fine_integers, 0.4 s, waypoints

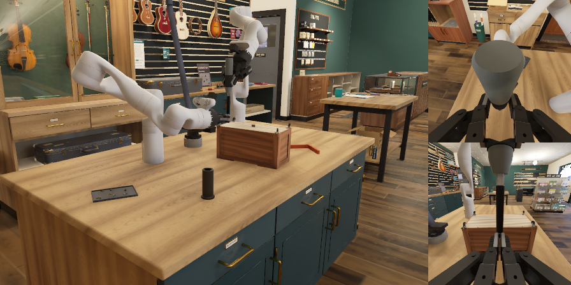R 413 -253 237, -8 99 -11, 100 8 0, 3. L 411 -219 381, 10 -76 -64, -99 -14 0, 30. Camera 1226 -1304 464, -62 75 -24, 77 64 1
41333,-25297,23662,-12217,-13315,-10970,271,41093,-21941,38086,18302,-15927,8590,3024

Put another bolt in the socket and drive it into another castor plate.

41317,-25310,23777,-12187,-13293,-10984,371,41072,-21956,37454,18324,-15968,8599,0
